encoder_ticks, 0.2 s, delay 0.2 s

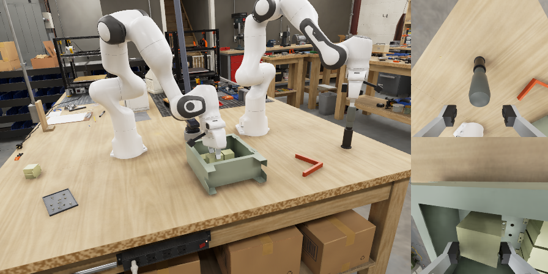R joints 11 21 27 136 -62 21 -179, 454 -20 98, 30 0 -95, -95 -3 -30, 51. L joints -19 -3 -20 138 -1 45 -174, 431 667 230, 0 0 -100, 70 -71 0, 62. Camera 1413 -333 582, -89 26 -37, 30 95 -5
2170,2283,2353,3594,1347,2291,6,51,1827,2013,1819,3623,2032,2555,72,62

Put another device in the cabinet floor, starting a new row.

2222,2332,2292,3572,1272,2271,75,47,1827,2013,1819,3623,2032,2555,72,62
